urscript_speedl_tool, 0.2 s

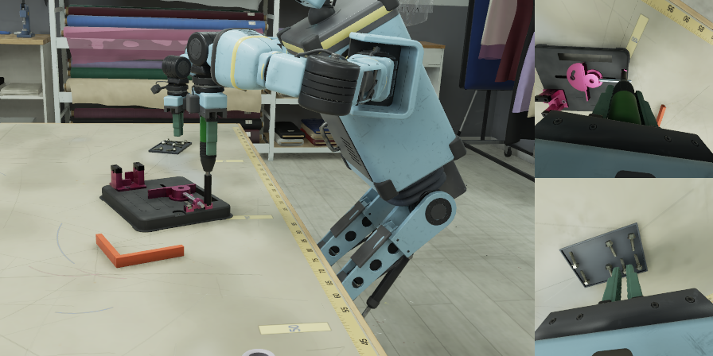R -270 441 2028, 2 100 0, 26 -1 97, 11. L -115 323 1345, 0 100 0, 36 0 -93, 36. Base. Camera 488, 1 28 96, 100 -4 0

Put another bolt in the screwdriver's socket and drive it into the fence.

speedl(in_tool([-0.002, -0.004, 0.043, -0.02, 0.06, -0.13]), a=5) # right
rq_move(230) # right
speedl(in_tool([0.000, 0.000, -0.030, 0.00, 0.00, 0.00]), a=5) # left
rq_move(255) # left
set_base([0.000, 0.000, 0.00])
